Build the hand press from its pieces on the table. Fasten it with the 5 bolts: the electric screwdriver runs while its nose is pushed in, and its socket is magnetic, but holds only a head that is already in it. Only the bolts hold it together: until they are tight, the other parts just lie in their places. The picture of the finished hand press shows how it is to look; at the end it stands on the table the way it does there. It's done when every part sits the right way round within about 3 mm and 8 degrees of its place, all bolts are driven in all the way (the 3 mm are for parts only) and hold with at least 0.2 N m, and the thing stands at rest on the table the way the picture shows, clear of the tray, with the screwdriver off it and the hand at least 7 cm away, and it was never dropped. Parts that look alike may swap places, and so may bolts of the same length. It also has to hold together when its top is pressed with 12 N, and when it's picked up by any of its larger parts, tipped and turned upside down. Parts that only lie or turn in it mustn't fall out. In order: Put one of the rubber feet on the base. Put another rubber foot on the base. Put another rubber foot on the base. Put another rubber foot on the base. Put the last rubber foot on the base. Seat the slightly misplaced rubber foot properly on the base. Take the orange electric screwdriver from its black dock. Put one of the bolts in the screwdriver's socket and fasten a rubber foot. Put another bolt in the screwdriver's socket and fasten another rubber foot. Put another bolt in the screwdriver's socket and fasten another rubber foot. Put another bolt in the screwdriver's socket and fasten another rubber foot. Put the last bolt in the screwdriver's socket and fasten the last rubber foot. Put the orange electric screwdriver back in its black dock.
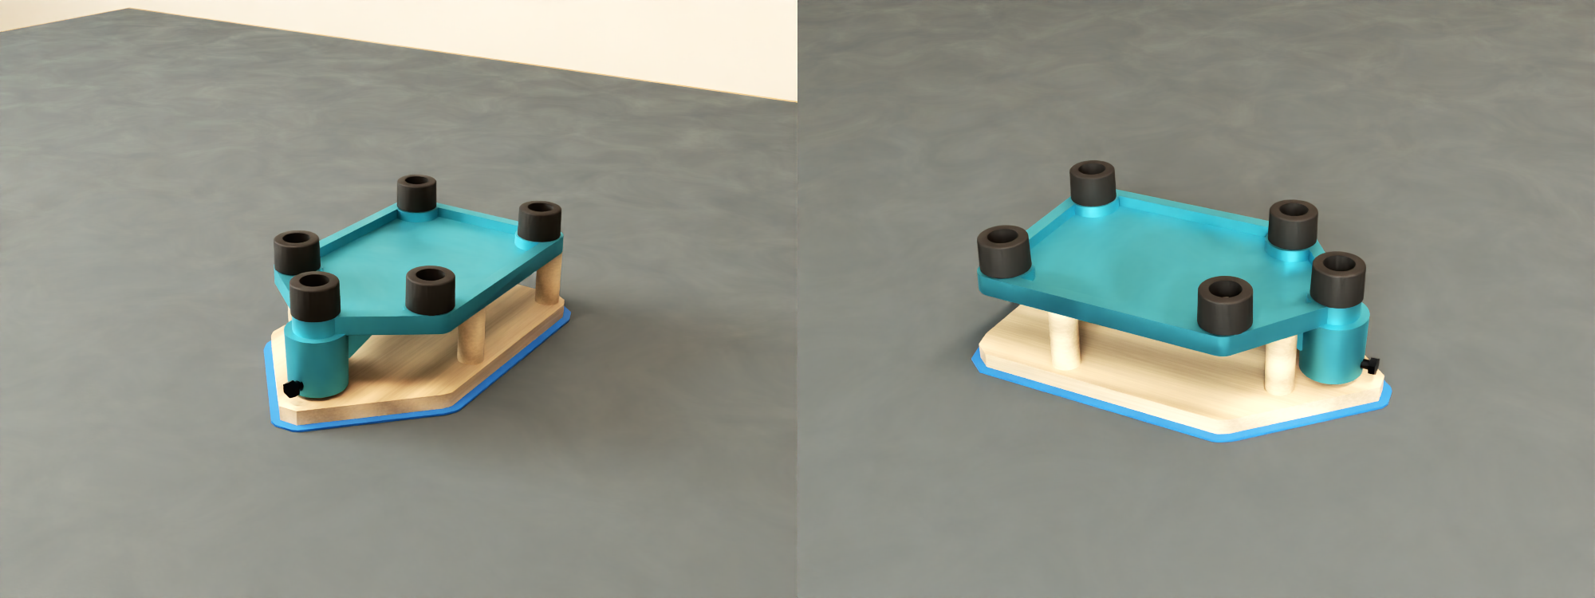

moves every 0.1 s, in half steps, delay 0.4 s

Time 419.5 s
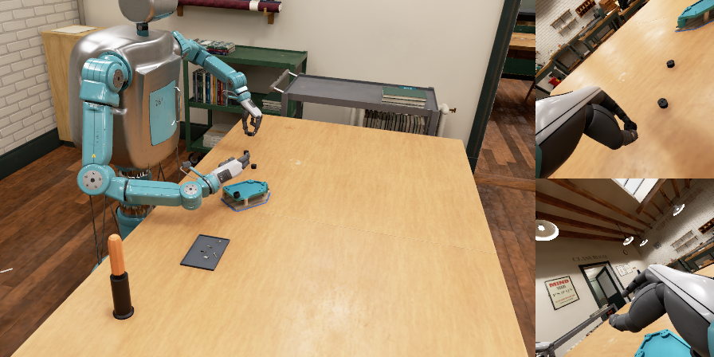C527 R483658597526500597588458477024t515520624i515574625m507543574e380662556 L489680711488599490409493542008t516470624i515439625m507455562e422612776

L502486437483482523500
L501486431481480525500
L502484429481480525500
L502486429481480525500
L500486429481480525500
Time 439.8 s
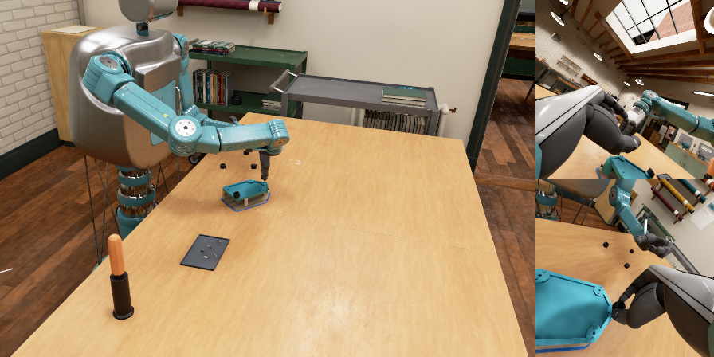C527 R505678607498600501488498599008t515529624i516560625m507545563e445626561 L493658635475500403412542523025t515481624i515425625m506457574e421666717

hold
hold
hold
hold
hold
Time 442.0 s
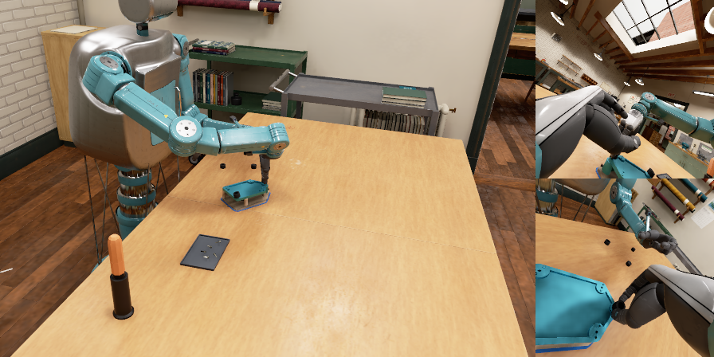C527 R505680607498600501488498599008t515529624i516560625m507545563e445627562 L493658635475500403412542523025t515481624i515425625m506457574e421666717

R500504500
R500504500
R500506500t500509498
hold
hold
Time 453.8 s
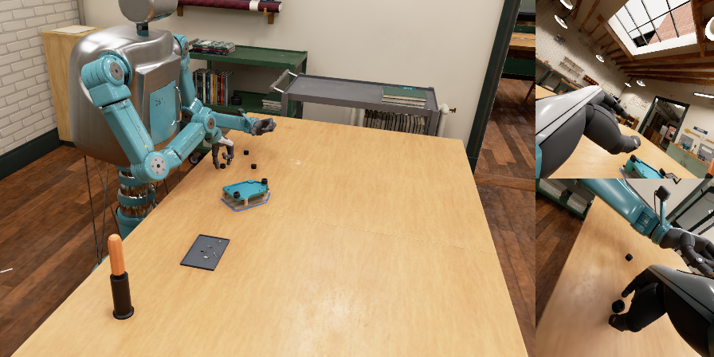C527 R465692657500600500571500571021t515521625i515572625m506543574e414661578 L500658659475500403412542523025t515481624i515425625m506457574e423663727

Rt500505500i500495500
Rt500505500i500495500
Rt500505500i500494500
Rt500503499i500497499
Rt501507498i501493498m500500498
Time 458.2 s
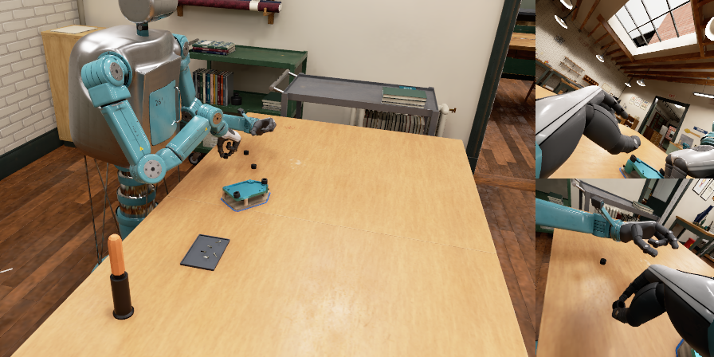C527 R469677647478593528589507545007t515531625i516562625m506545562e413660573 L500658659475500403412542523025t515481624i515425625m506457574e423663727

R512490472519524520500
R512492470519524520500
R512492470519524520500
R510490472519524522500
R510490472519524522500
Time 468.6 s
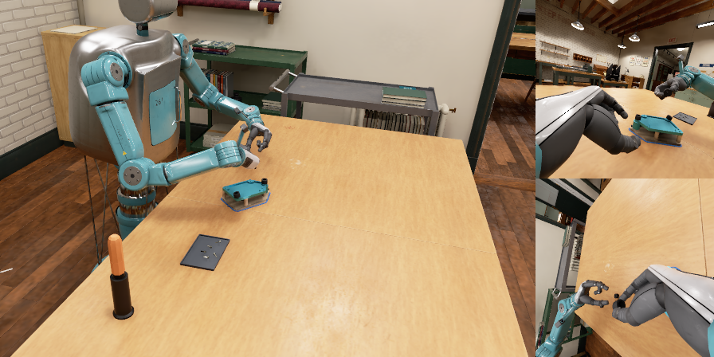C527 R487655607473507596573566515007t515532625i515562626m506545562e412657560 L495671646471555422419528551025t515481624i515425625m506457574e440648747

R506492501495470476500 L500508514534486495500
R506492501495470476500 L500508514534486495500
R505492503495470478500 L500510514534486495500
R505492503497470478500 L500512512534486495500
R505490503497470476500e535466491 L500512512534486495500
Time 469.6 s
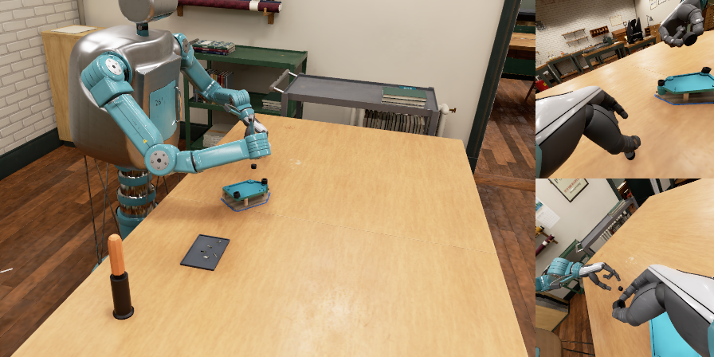C527 R488652608435534568576536554007t515532625i515562626m506545562e431643559 L495678655492592462408508539025t515481624i515425625m506457574e442648746

R503494506495470476500e528462498 L499510510530488496500
R503494504497470476500 L499508508526490496500
R503496504497472476500e524464499 L499506506520494497500
R503496504495472476500 L499506504512496498500
R502496502495470476500e522464499 L498504502508498499500
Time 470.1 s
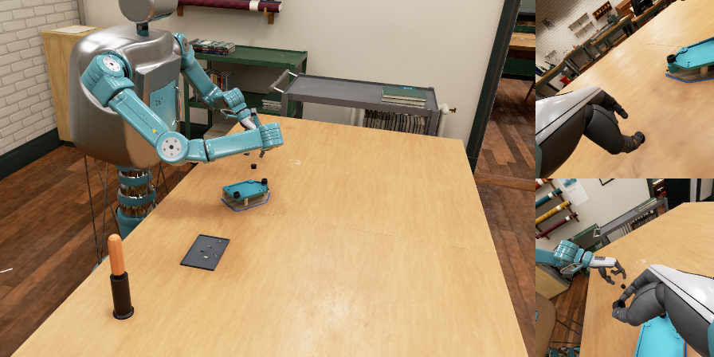C527 R489650608428550548564524573007t515532625i515562626m506545562e439634559 L495681659498599489404502529025t515481624i515425625m506457574e446652738

R501496506497470478500e522464501
R501496504497470478500
R501498504497470476500e516470502
R501500504497470478500
R500500502497470480500e514470500
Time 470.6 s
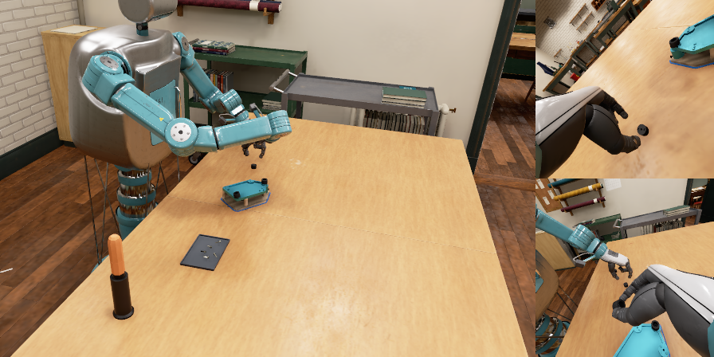C527 R490650608430566526547515587007t515532625i515562626m506545562e445625559 L494682660500600500403500526025t515481624i515425625m506457574e447653734

R499500504502468482500
R500502502508468485500e516472514
R500504502511466488500
R500504502511466490500e518476530
R500508502511466490500
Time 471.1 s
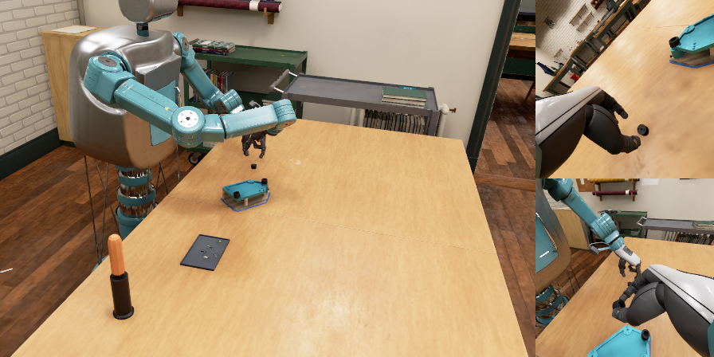C527 R490650608440580507523509597007t515532625i515562626m506545562e449618560 L494682660500600500403500526025t515481624i515425625m506457574e447653734

R500506502511464488500
R501508504511464488500
R500512502511466488500
R500514502511466490500
R500514500511464490500
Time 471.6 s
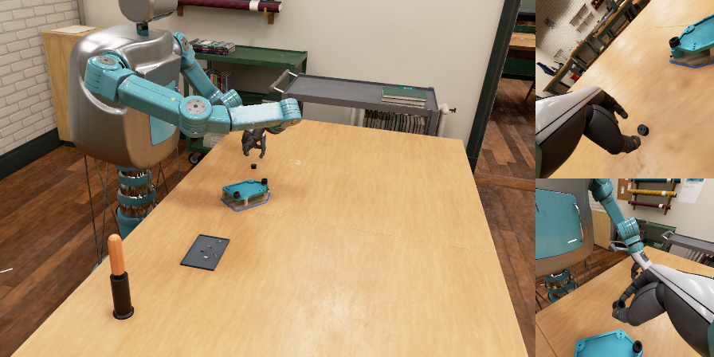C527 R490652608447585497492498600007t515532625i515562626m506545562e453613568 L494682660500600500403500526025t515481624i515425625m506457574e447653734

R500514502511464488500
R500514502511466488500e509482533
R500514500509466489500
R502512500509466489500t501511497
R500514502511464488500
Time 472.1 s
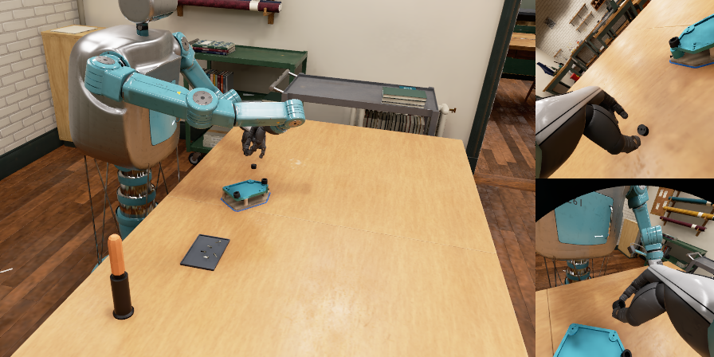C527 R491656609458590491461491591007t515532625i515562626m506545562e456610579 L494682660500600500403500526025t515481624i515425625m506457574e447653734

R500514500511464488500e501488538
R500514500511464488500
R502512498511466488500
R500514500511466490500
R500514500511466490500
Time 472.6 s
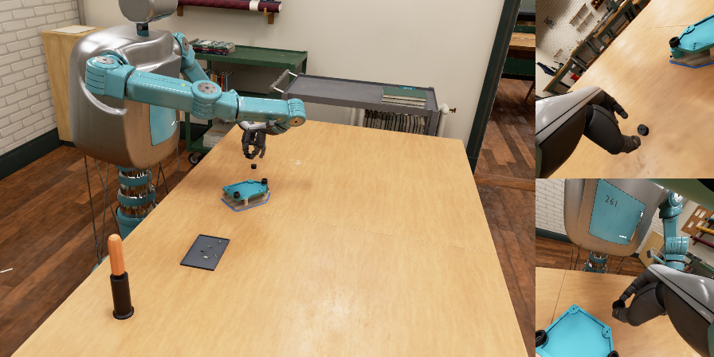C527 R491660609471595489433488573007t515532625i515562626m506545562e457606588 L494682660500600500403500526025t515481624i515425625m506457574e447653734

R500514500511464490500e501496490
R500514500511464488500
R500516498511466488500
R500514498511466488500
R500510498511466490500
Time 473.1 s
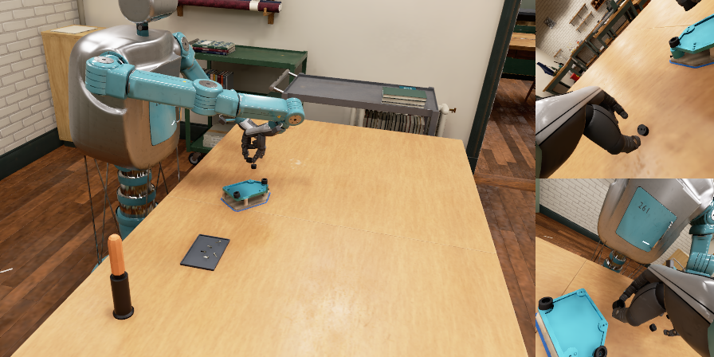C527 R492663609483598491413489548007t515532625i515562626m506545562e457606590 L494682660500600500403500526025t515481624i515425625m506457574e447653734

R500508500511466490500
R500510500511468490500
R500514500511472490500
R500526500507482493500
R500536500
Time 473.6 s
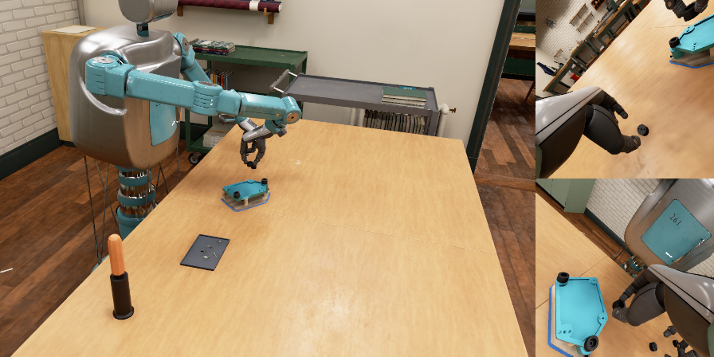C527 R492667609494600496402495520007t515532625i515562626m506545562e458605585 L494682660500600500403500526025t515481624i515425625m506457574e448653734

R502534500500498500500
R502524502
R500514500
hold
hold
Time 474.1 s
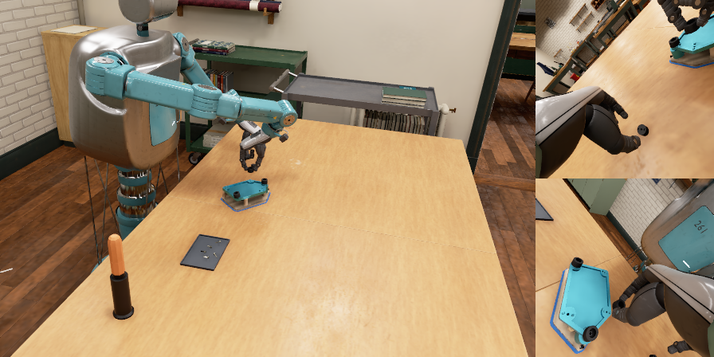C527 R493674609500600502400500503007t515532625i515562626m506545562e457608583 L494682660500600500403500526025t515481624i515425625m506457574e448653734

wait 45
R500502500
R502506500
R502508500498500500500
R500508500
R500510500
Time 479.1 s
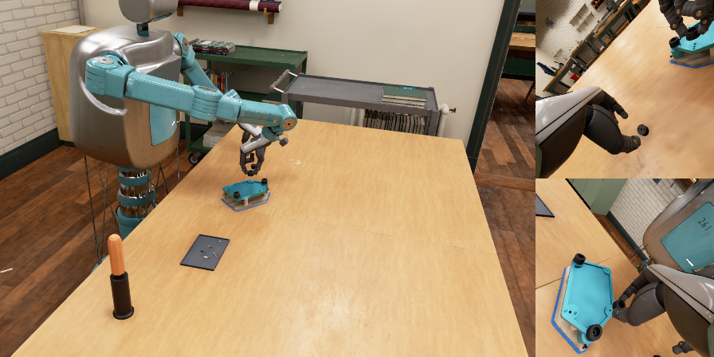C527 R493675609500600502400500503007t515532625i515562626m506545562e457609585 L494682660500600500403500526025t515481624i515425625m506457574e448653734

R502510500
R502510500
R500508500
R500506500
R500504500
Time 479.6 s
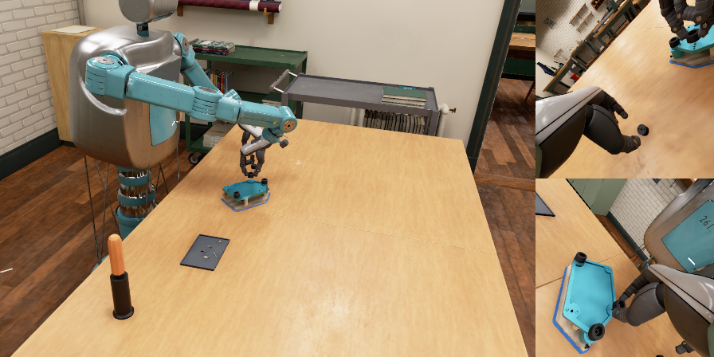C527 R493678609499600501400499503007t515532625i515562626m506545562e456611588 L494682660500600500403500526025t515481624i515425625m506457574e448653734

hold
hold
hold
hold
hold
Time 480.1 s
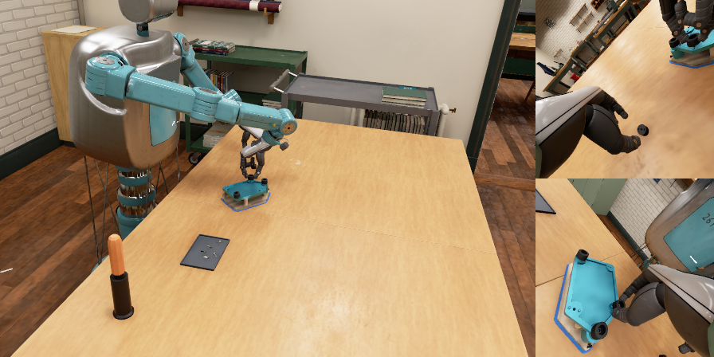C527 R493679609499600501400499503007t515532625i515562626m506545562e456611589 L494682660500600500403500526025t515481624i515425625m506457574e448653734

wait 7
Rt502511497
R500502500
R500504500
R500506500t501511497
hold
R500504500
hold
R500504502
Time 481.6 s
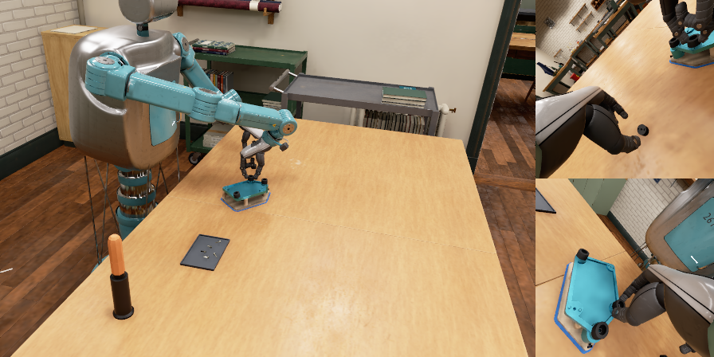C527 R493680609499600501400499503007t516532625i515562626m506545562e456612589 L494682660500600500403500526025t515481624i515425625m506457574e448653734

R500504502
R500504500
R500504498
hold
hold
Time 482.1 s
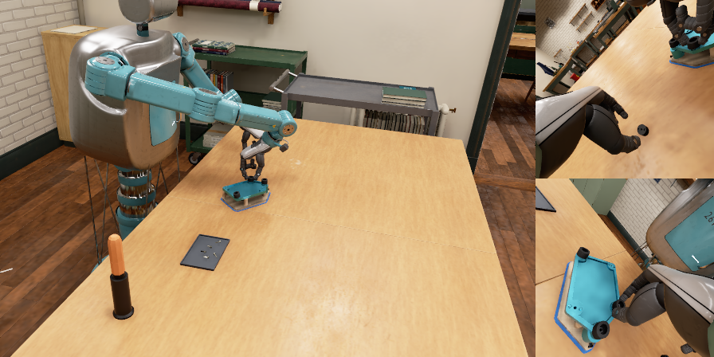C527 R493681609499600501400499503007t515532625i515562626m506545562e456613590 L494682660500600500403500526025t515481624i515425625m506457574e448653734

R500502500
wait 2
Rt500511497e491522509
hold
Ri502488496
hold
Rt501511497
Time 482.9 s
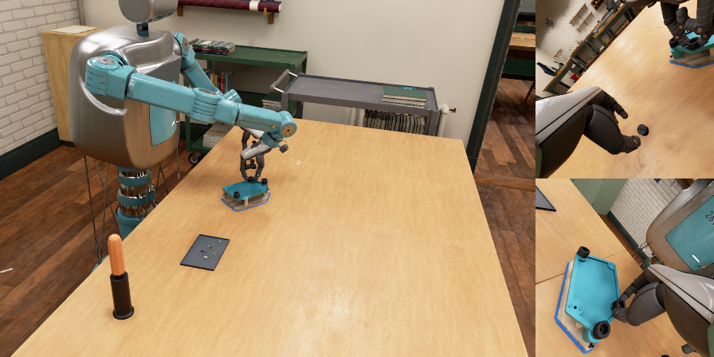C527 R493681609500600501400500503007t515532625i515562626m506545562e455614591 L494682660500600500403500526025t515481624i515425625m506457574e447653734

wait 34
Rt502511497
hold
hold
Rt501511497
hold
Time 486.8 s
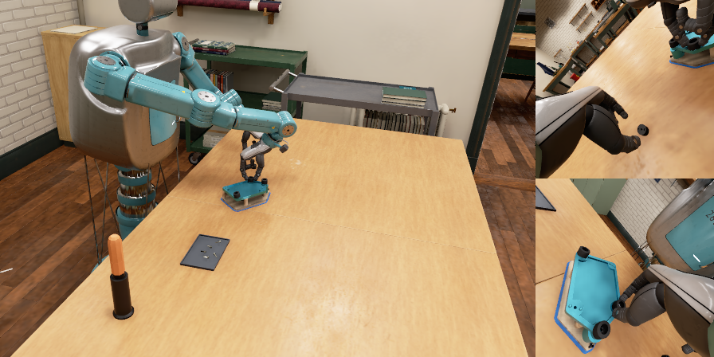C527 R493681609499600501400499503007t515532625i515562625m506545562e455615592 L494682660500600500403500526025t515481624i515425625m506457574e447653734

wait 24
Ri502489497
Rt500505499i501495499
Rt500499500i499500500
Ri500501500
Rt500498500i500501500
Rt500498500i500502500
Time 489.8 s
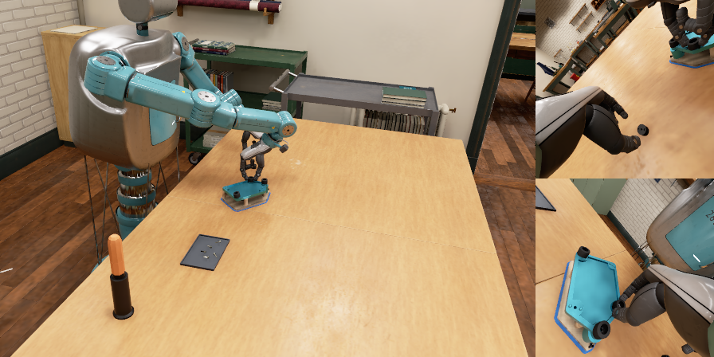C527 R493681609499600501400499503009t515530625i515563626m506545562e455615592 L494682660500600500403500526025t515481624i515425625m506457574e447653734

Rt500497500i500503500
Rt500494500i500507500m500500502
Ri500505500m500499507
Rm500499509
Rm500499508
Rm500500505
hold
R500496500m500500502 L502504500
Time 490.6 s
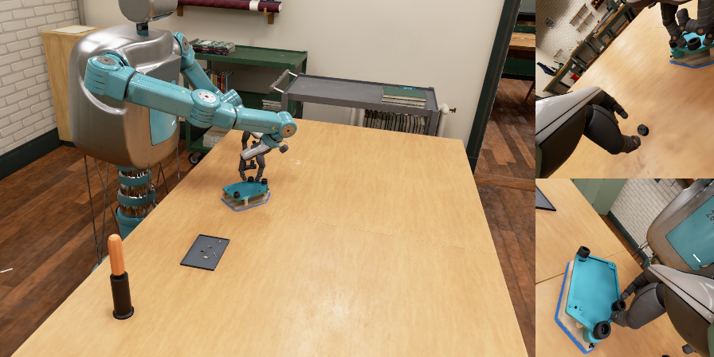C527 R493682609499600501400499503018t515524625i515570626m506544565e455615592 L494682660500600500403500526025t515481624i515425625m506457574e447653734

R500488500t501501500i500499500 L502512498
R500478500t501496500i500504500 L501520496
R500470500t500496500e506482473 L501526494
R496458499500502500500 L501528494
R490446497e507466449 L499530496
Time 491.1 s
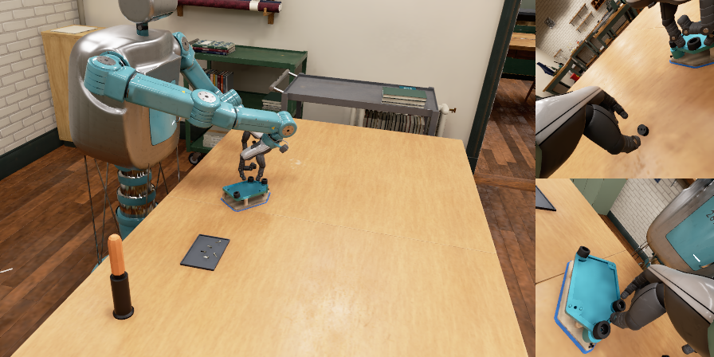C527 R493681609499600501400499503019t515523625i515571626m506543574e455615591 L495682660500600500403500526025t515481624i515425625m506457574e447653734

R488452498497510505500 L500526498
R492474499491522511500 L500520500
R494492503490530514500 L500516500
R494494503490532514500 L502510500
R492492499488532514500 L500506500t500495500i500505500
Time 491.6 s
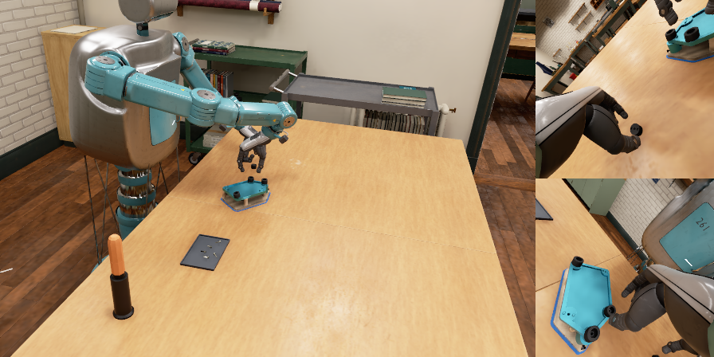C527 R492670609500600500400500504024t515520625i515574626m506543574e456609581 L495689659500600500403500526025t515481624i515425625m506457574e445654733

R488490500488532514500 L500502500
R488488502488532514500 Li500505500
R488488500488532514500 Lt500497500i500505500
R488488500488532514500 Lt500497500i500505500
R488488498488532514500e501498476 Lt500497500i500505500
